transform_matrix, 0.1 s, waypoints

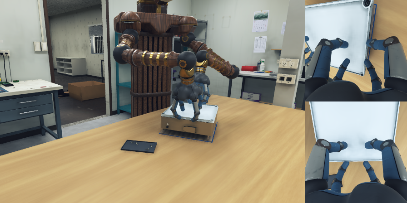R 786 -133 884, -25 23 -94, 97 7 -24, 81, tips 0 -49 179, 50 0 178, -1 51 179, -48 0 179. L 606 30 886, 23 -22 -95, -97 -6 -22, 80, tips 0 54 179, 46 0 179, 0 -45 179, -51 3 178. Base. Camera 1654 -655 1198, -91 34 -25, 35 94 1
right matrix: -0.009 0.967 -0.253 0.786 0.972 0.068 0.226 -0.133 0.235 -0.244 -0.941 0.884; gripper: 0.081; thumb: 0.000 -0.049 0.179; index: 0.050 0.000 0.178; middle: -0.001 0.051 0.179; ring: -0.048 0.000 0.179
left matrix: 0.010 -0.972 0.233 0.606 -0.973 -0.063 -0.220 0.030 0.229 -0.225 -0.947 0.886; gripper: 0.080; thumb: 0.000 0.054 0.179; index: 0.046 0.000 0.179; middle: 0.000 -0.045 0.179; ring: -0.051 0.003 0.178
base: 0.000 0.000 0.000

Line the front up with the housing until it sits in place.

right matrix: -0.012 0.966 -0.258 0.783 0.968 0.076 0.239 -0.131 0.250 -0.247 -0.936 0.879; gripper: 0.066; thumb: 0.000 -0.050 0.179; middle: 0.004 0.041 0.176; ring: -0.053 -0.002 0.181
left matrix: 0.008 -0.968 0.249 0.606 -0.971 -0.067 -0.231 0.028 0.241 -0.240 -0.940 0.883; gripper: 0.079; thumb: 0.000 0.053 0.178; index: 0.046 0.000 0.178; middle: 0.000 -0.046 0.179; ring: -0.051 0.000 0.179
